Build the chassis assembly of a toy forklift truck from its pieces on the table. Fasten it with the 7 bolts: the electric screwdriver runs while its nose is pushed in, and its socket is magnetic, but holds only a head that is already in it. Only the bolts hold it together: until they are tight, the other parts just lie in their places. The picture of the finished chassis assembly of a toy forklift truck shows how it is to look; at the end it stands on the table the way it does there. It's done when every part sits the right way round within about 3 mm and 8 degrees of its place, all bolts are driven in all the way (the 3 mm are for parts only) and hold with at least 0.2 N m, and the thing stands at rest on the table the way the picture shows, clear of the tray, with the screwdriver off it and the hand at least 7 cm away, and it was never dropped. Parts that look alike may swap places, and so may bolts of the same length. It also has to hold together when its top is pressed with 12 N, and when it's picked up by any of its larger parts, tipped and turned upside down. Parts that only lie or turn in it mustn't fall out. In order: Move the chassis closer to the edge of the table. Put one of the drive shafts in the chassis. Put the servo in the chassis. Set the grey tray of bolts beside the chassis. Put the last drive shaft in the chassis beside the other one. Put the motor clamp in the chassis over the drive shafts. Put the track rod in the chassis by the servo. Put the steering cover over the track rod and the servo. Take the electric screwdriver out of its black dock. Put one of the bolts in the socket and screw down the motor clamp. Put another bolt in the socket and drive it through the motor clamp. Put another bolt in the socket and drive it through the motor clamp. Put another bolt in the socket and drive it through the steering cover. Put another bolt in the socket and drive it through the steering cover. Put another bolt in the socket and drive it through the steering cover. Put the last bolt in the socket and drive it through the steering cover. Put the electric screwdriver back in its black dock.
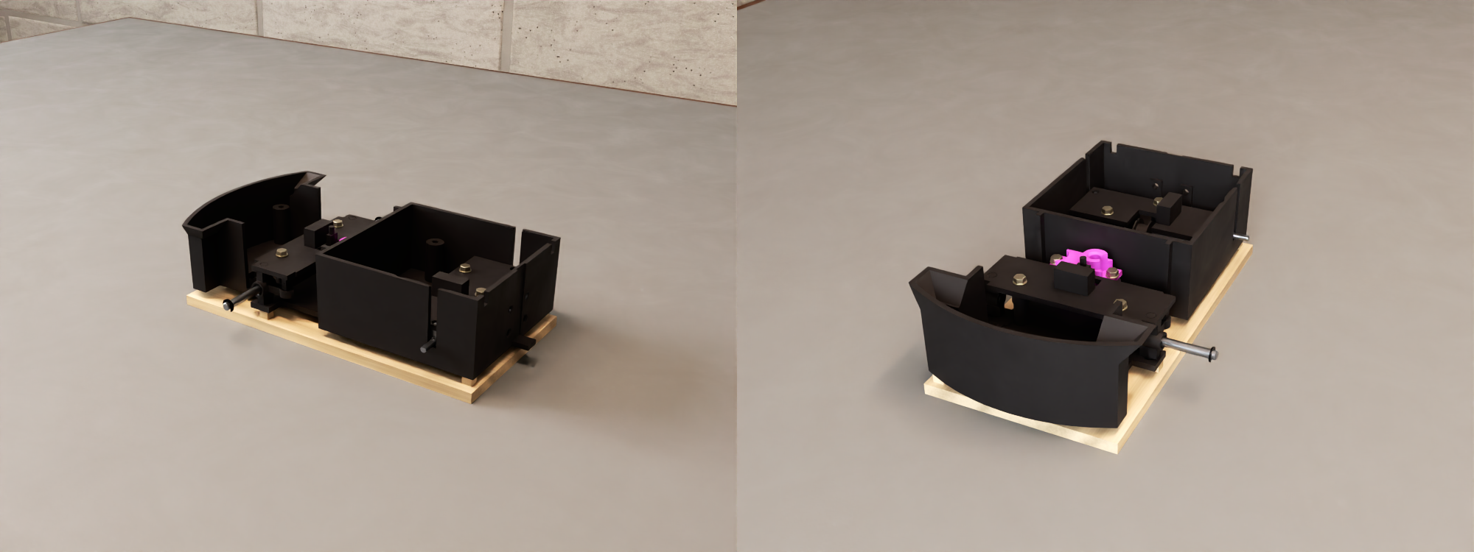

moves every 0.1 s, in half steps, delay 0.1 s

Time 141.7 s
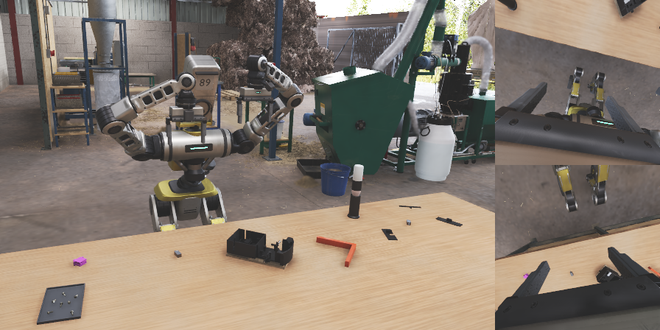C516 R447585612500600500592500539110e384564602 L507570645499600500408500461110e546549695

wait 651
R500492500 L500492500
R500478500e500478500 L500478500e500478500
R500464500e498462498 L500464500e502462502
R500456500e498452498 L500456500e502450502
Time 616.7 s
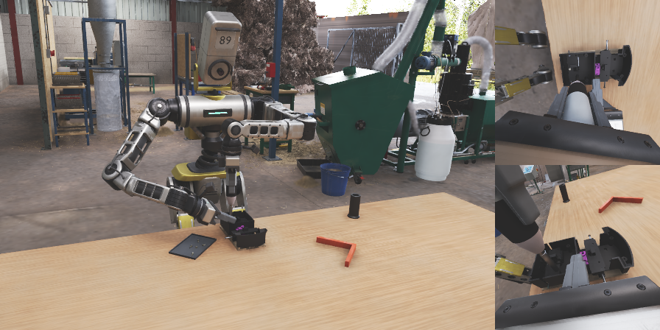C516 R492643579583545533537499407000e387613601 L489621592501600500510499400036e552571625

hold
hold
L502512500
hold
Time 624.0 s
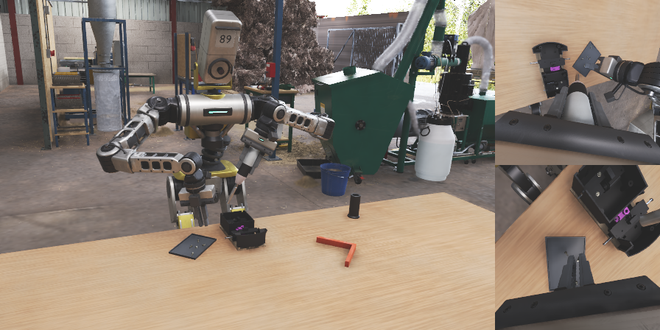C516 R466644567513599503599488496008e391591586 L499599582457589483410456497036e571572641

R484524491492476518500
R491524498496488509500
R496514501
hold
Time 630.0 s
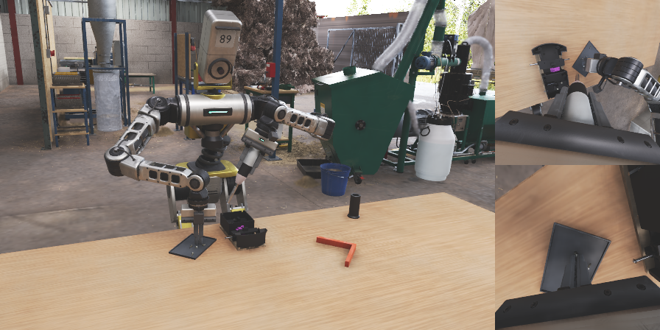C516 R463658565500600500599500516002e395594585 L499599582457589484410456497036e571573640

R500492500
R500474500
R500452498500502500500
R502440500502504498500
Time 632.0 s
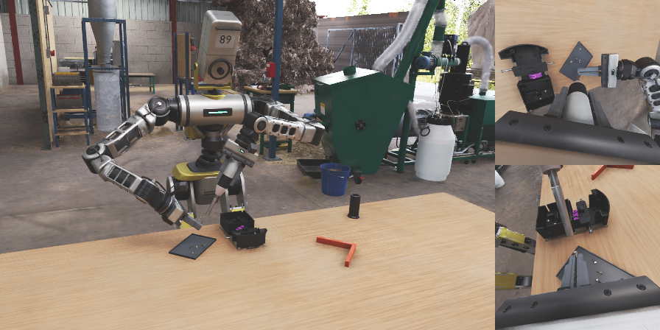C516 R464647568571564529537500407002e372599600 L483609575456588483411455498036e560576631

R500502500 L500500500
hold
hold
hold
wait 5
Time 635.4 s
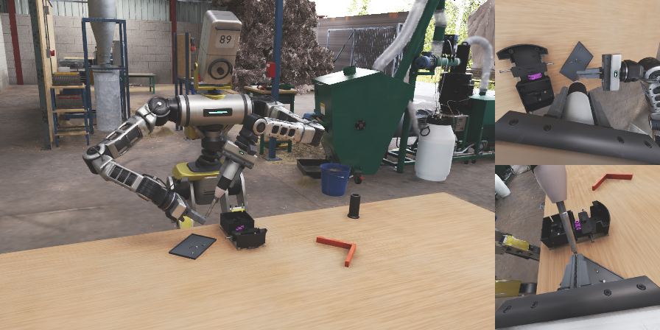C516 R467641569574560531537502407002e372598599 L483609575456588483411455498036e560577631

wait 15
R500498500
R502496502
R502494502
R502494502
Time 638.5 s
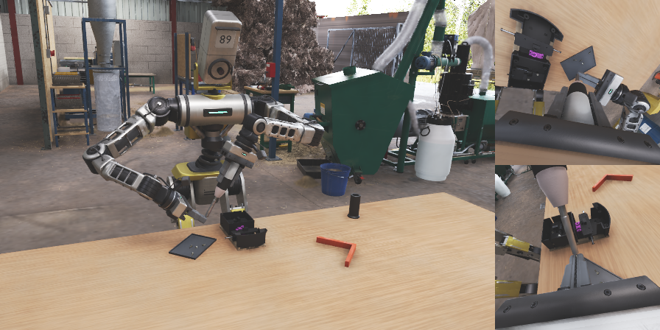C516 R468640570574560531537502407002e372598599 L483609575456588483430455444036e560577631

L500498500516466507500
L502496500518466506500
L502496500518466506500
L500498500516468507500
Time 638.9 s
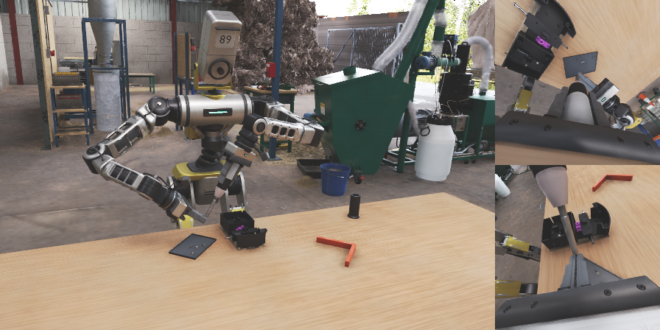C516 R468639570574560531537502407001e372598599 L483609575456588483450460423036e560577631

R500500500 L500498502516468507500
L500498502516468507500
L500498500511478506500
L500498500
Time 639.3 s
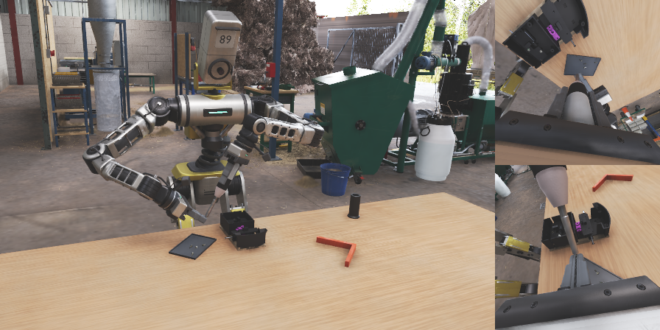C516 R468639570574560531537502407001e372598599 L483609575456588483472469409036e560578631

L500496500500498500500
hold
hold
Re504520511
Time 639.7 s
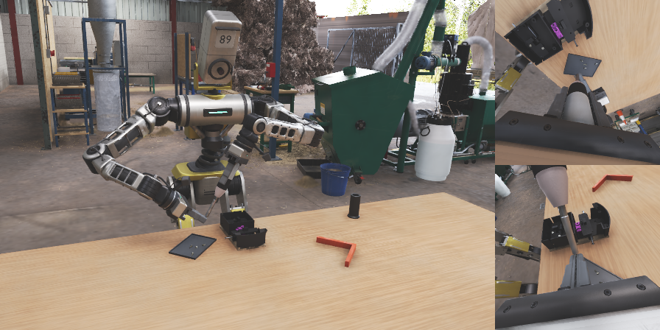C516 R468639570574560531537502407001e372598599 L483609575456588483474470408036e559577631

hold
hold
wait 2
L500498502
hold
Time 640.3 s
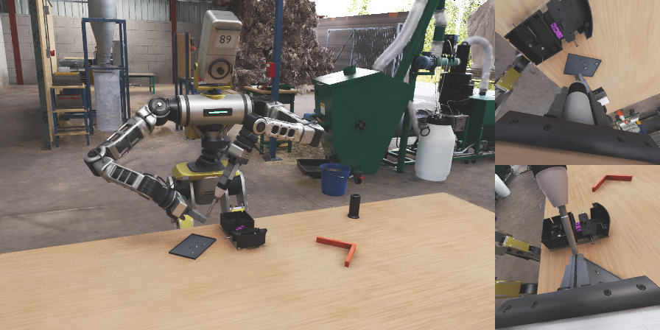C516 R468639570574560530537502407002e373600600 L483609575456588483474470408036e560577631

hold
hold
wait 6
R500500500500500500515
R500500500500502500508
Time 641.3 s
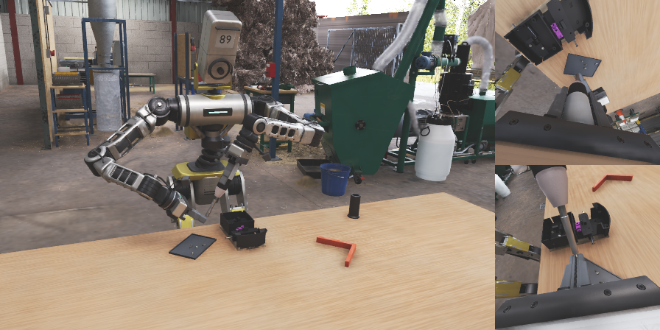C516 R468639570574560531537502407017e373600600 L483609575456588483474469408036e560577631

hold
hold
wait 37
L504492501
L511478504
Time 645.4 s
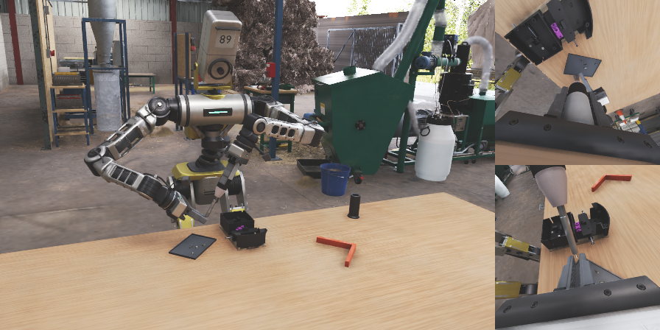C516 R468639570574560530536502407009e373600600 L484608575456588483474469408036e560577631

L519472512501500496500
L526480527505500487500
L533494538508500480500
L538506545511500473500
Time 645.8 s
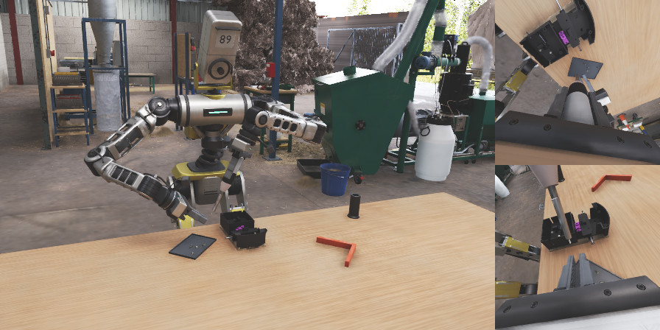C516 R468639570574560530536502407009e373600600 L490605582467593487471477407036e562573632

R509500504500498500491 L541510548514500470500
R529500512 L539510549514500468500
R554498521500500498500 L539510547512500471500
R578498532499502496500 L535508542511500473500
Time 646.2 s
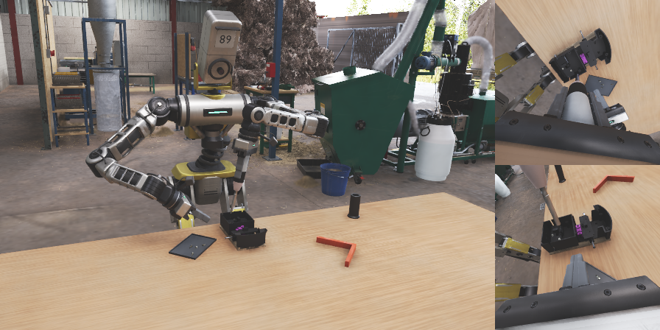C516 R474639572574560531537502407000e376602599 L498608591487599495467491406036e564568633

R590498536499500496500 L528506535510500478500
R585500535499500496500 L520504526507500484500
R569506528 L512502516504500491500
R547512519500500498500 L506500507
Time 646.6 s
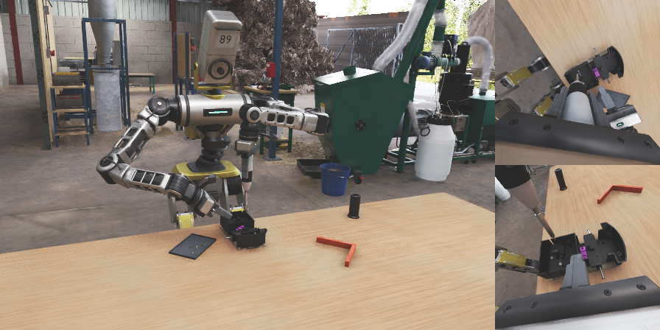C516 R492640580576558530537501407000e387607597 L502609597499600500467500406036e564566633

R527514511
hold
hold
hold
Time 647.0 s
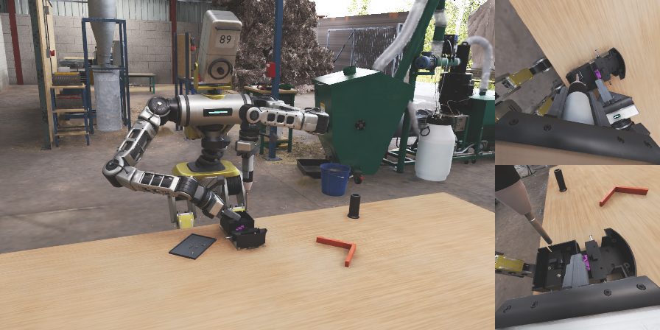C516 R496642581576558530537500407000e389609597 L502609597500600501467501406036e564566633

R500500500
Re501508506
hold
hold
hold
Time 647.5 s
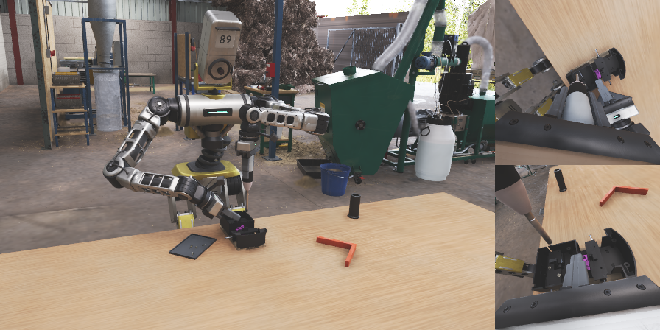C516 R496642581576558530537500407000e390610597 L502609597500600501467500406036e564566633

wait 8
L500498500500500498500
hold
hold
hold
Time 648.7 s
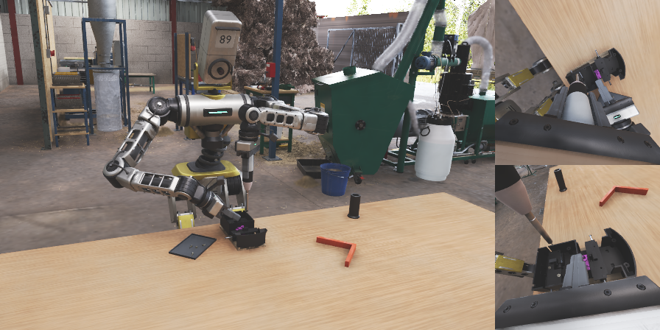C516 R496642581576558530537500407000e390610597 L503609597500600501467501406036e564566633

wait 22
R500502502 L500502500
R502508502 L500514500
R502510502 L500524500
L502526500
R500502500500502498500 L502522502
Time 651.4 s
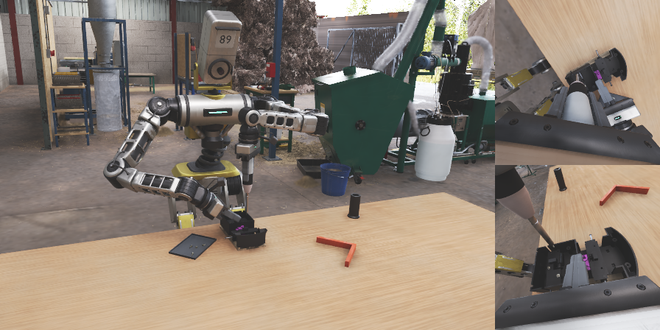C516 R496643581576558530537500407000e390610598 L503613597500600501467501406036e564569633

R500500500 L502518502
R498500500500500500500 L500512502
L500506500
L500504500
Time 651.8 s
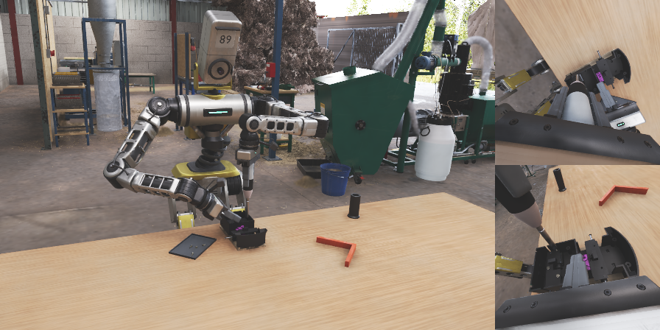C516 R496643581576557530536500407000e390610598 L503617597500600501467501406036e564570634

L500502500
L500502500
hold
hold
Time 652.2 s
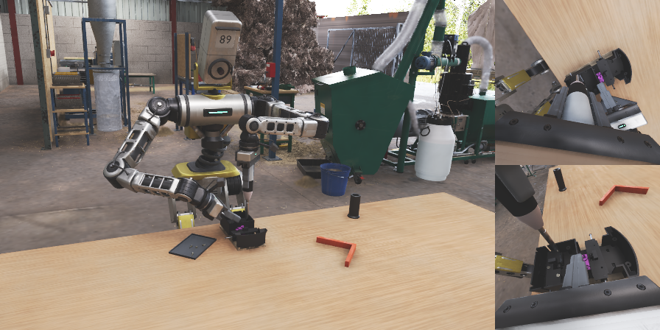C516 R496643581576557530536500407000e390610598 L503618597500600501467501406036e564571634

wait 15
R500502500 L500500500
R500506500 L500506500
R500510500 L500510500
R500512500 L500512500
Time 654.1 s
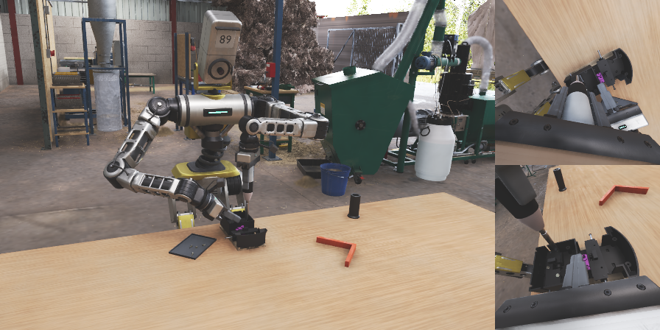C516 R496643581577556530536500407000e390610598 L503619597500600500467500406036e564571634

R498514500 L500514500
hold
R498516500
L502510500
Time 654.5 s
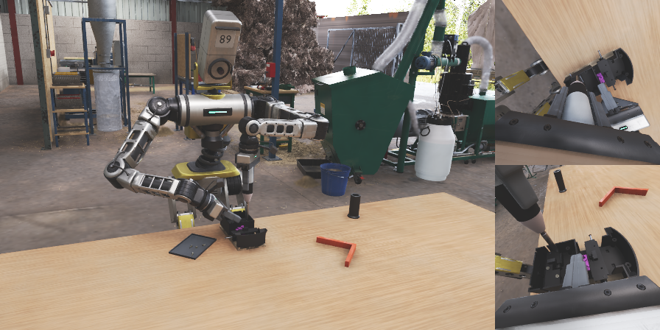C516 R496643581577556530536499407000e390611598 L503620597501600500467500406036e564572634

hold
hold
L500512500
R498518500 L500510500
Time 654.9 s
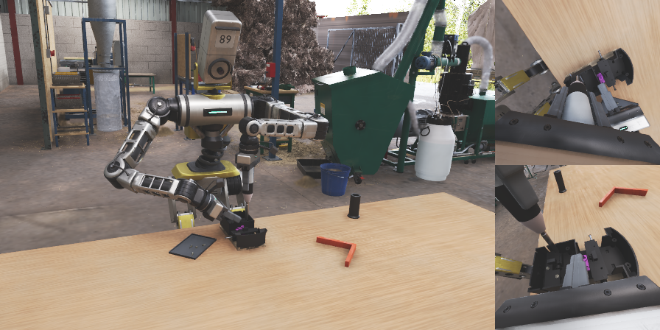C516 R496643581578556530536499407000e390611598 L503620597501600500467500406036e564572634

hold
L502512500
R496516501
hold
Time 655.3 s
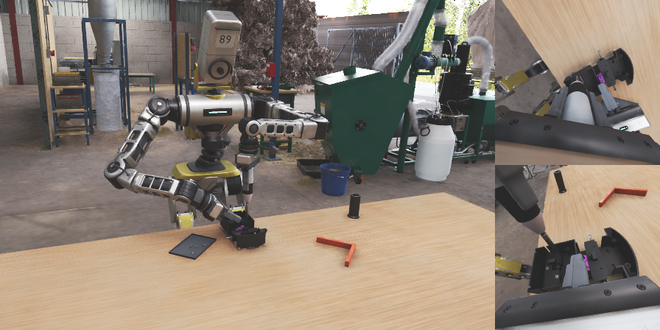C516 R496643581578556530536499407000e390611598 L503620597501600500467500406036e565572634

hold
R496518501
hold
hold
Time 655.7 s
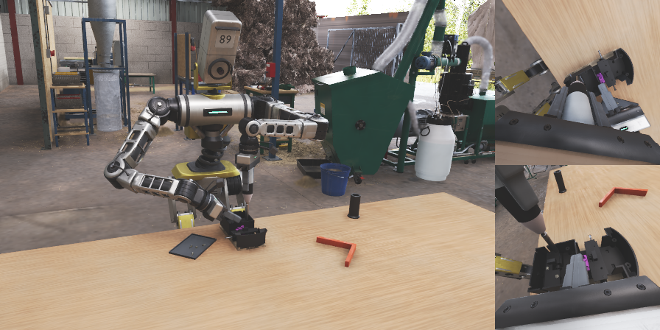C516 R496643581578555530536499407000e390611598 L503620597501600500467500406036e564572634

L502512500
hold
hold
hold
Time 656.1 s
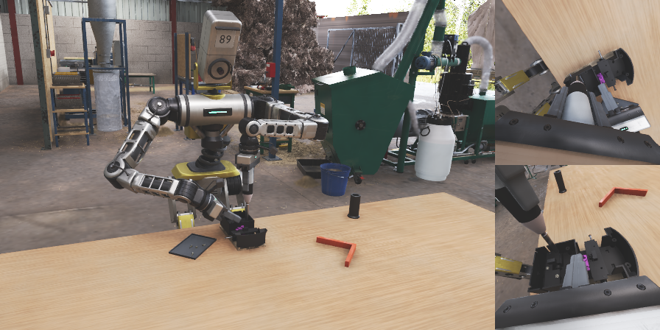C516 R496643581578555530536499407000e390611598 L503621597500600500467500406036e565572634

hold
hold
hold
L500510500
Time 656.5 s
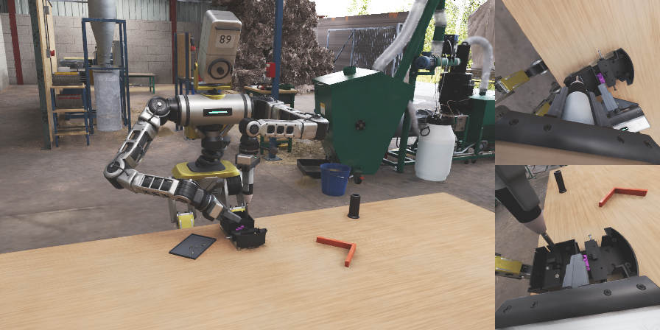C516 R496643581578555530536499407000e390611598 L503621597500600500467500406036e565572634

hold
L502512500
R498516500
hold
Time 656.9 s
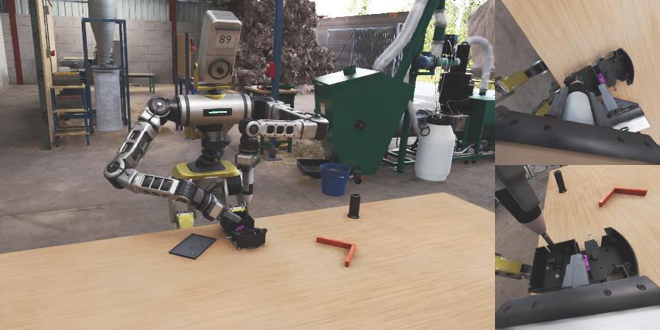C516 R496643581578556530536499407000e390611598 L503621597500600500467500406036e565572634

R498518500
hold
L500512500
hold
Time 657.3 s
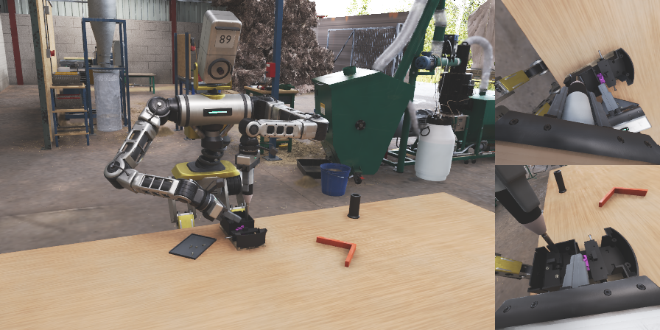C516 R496643581578556530536499407000e390611598 L503621597501600500467500406036e564572634

hold
hold
hold
hold
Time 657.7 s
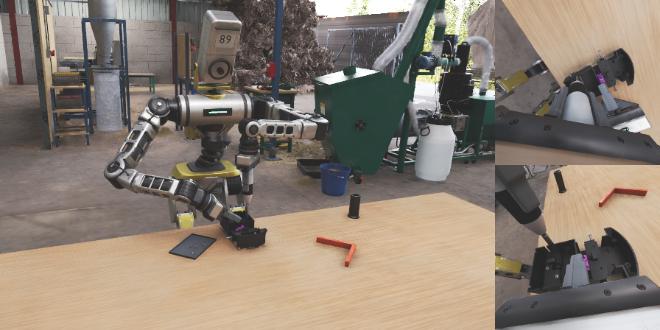C516 R496643581578556530536499407000e390611598 L503621597501600500467500406036e564572634

hold
hold
hold
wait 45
L502506500
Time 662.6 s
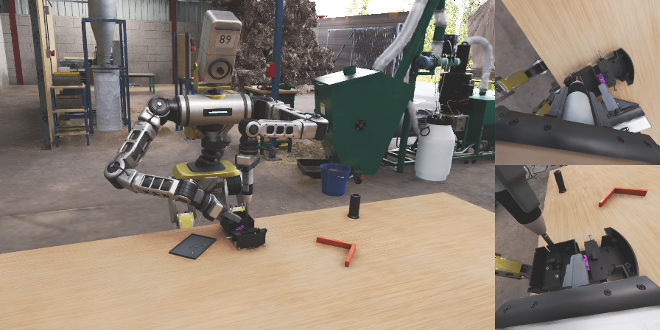C516 R496643581578556530536499407000e390611598 L503621597501600500467500406036e564572634

L502492498
R497516503 L502476498
L500462498
L500446500
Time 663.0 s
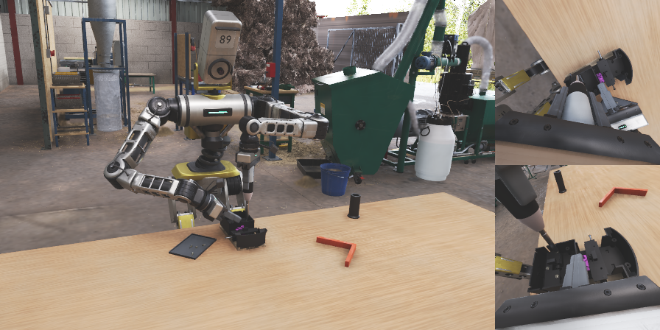C516 R496643581578556530536500407000e390611598 L503616597500600500467501406036e564570634

L500440498
R494510499 L501446494499510504500e502458500
R485494497 L497464486494530511500
R471482488493496508514 L493482479491546516500
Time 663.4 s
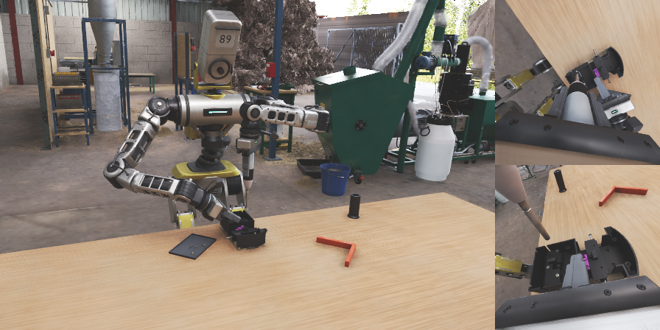C516 R495643581577557530536500407000e389610598 L503606596496600499457497410036e565563634

R457480472479488517509 L491490477488556519500
R443492463465482528500 L493488475484560520500
R436504458458474535500 L493486475480560521500
R434510457457468540500 L493486477478558519500
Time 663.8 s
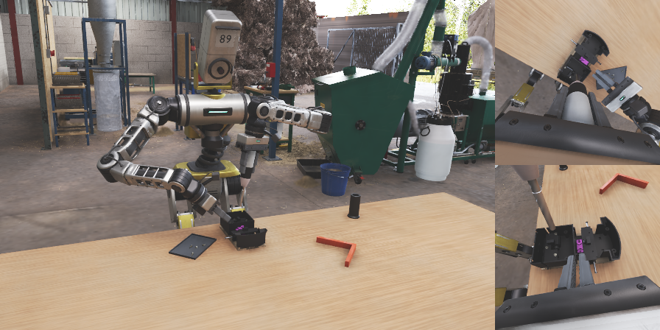C516 R481641572557579522553486416008e386601593 L501603590477597491422476442036e568567637

R433512453460466543500 L495484477475558518500
R431510453462464543500 L495484477475556516500
R431508455466462544500 L493486477474550512500e510510510
R434510457470464543500e515466476 L494488481475542509500
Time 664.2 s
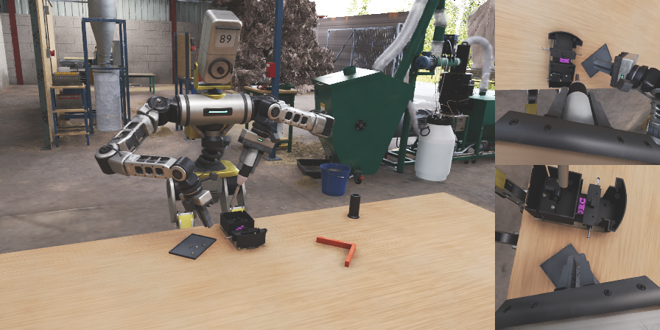C516 R466644562523597509578487439008e387593587 L499600585462591486410460483036e571570639

R440512458476466542500 L497488486481532508500
R449518464481470535500 L500492492487520505500
R466528477489478525500
R481524486495488513500 L500498500498502500500
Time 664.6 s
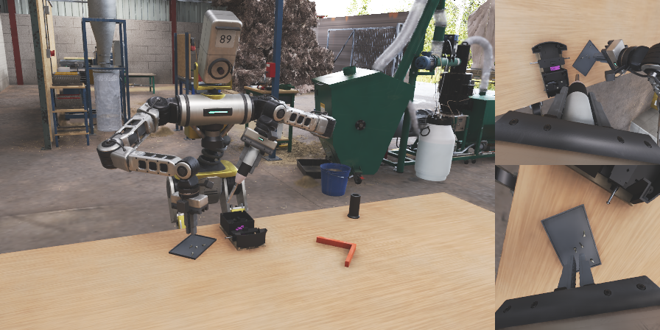C516 R457648555500600500590500456008e390589585 L499599583457589484410456498036e572571641

R493512495497496507500
hold
hold
hold
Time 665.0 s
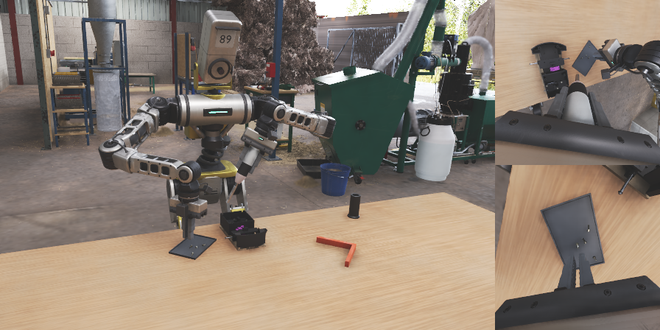C516 R456649555498600499590501457008e391589584 L499599583457589483410456498036e572571641

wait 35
R500502500
R502516502502502498500
R502532502502504498500
R502536502502504498500
R502532502
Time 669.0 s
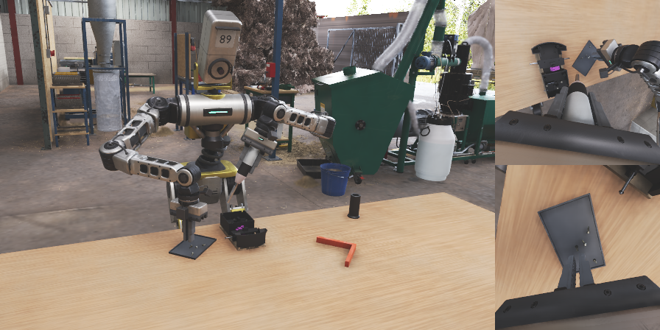C516 R457653555499600500589500455008e392591585 L499599583457589483410456498036e572571641

R502526500
R500520500
R500512500
R500504500500500500492
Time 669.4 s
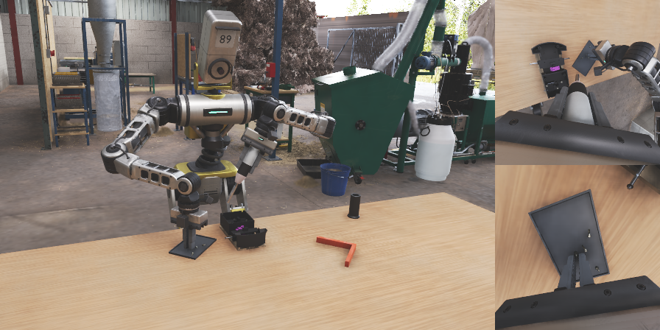C516 R457658555500600500589500455008e392593586 L499599583457589483410456498036e572571641

hold
hold
hold
hold
hold
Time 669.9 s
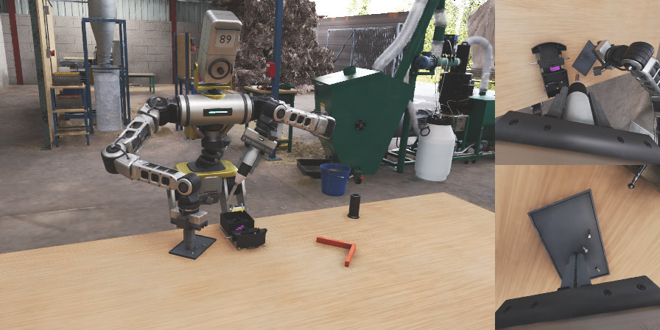C516 R457658555500600500589500455002e392593586 L499599583457589483410456498036e572571641

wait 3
R500492500
R500476500
R500458502502502498500
R501448504501504496500
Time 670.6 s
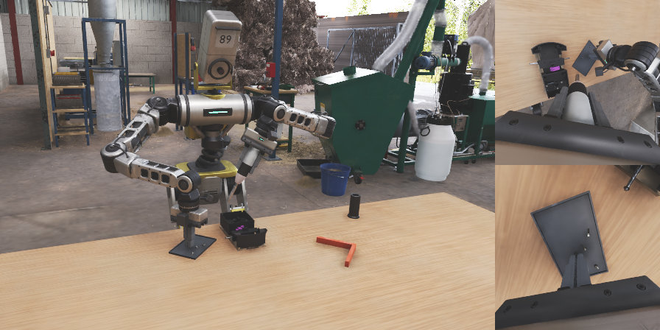C516 R457652555501600501589499454002e392591585 L499599583457589484410456498036e572571641

R503444505506510489500
R507444513510518479500
R510456518516528470500
R513478524523536462500
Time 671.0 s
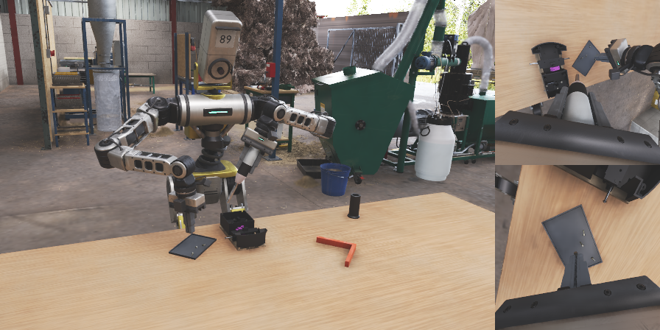C516 R458642558516599506581491442002e385589586 L499599583457589483410456498036e572571641

R516492525530540459500 L489498496
R516494525532538458500 L475496487500500502500
R514494526534536460500 L459502478
R514494526539534461500 L447510472
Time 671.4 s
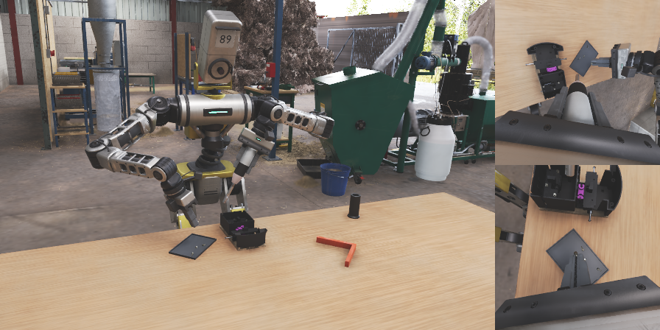C516 R462641564548586519557487419002e376592593 L494599580456589484411455498036e568571637

R513504524540532465500 L447522474
R509518521536526470500 L457532479498498500500
R506528517526518478500 L470536486
R504532507514508489500 L480528492
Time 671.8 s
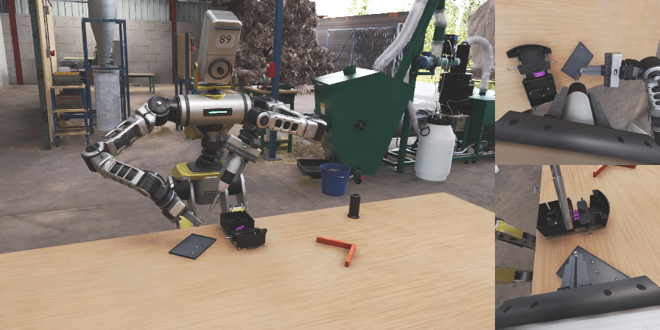C516 R464645568571565528537500407002e371597600 L484607575457589483410456497036e561574631

R503524503 L489516496
R500510500500500500500 L496506499
hold
R500500500
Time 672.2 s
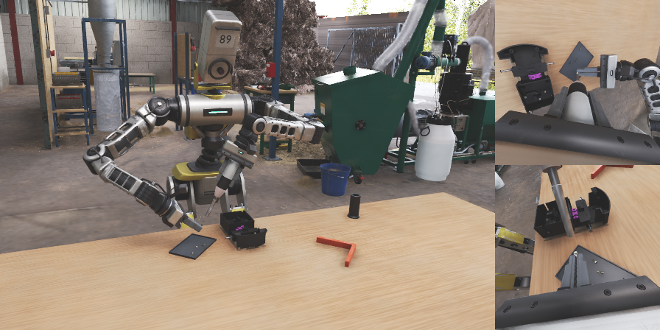C516 R464647568571564528537500407002e372599600 L483609575457588483411455497036e560575631

hold
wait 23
R500498500
R507486503499500496500
R515472505499498494500
